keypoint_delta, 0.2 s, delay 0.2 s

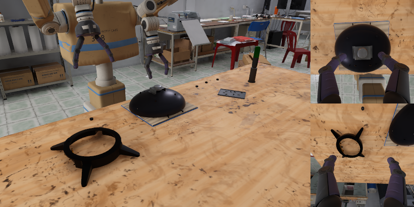R -233 241 874, 15 97 -21, 80 0 60, 126, tips 0 -74 146, 0 74 147. L 13 364 1093, 16 97 -21, -78 0 -62, 81, tips 0 49 146, 0 -49 147. Base. Camera 542, 0 43 90, 100 0 0

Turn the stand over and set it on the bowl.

R500497500 L500497500504500504497499498i500500500
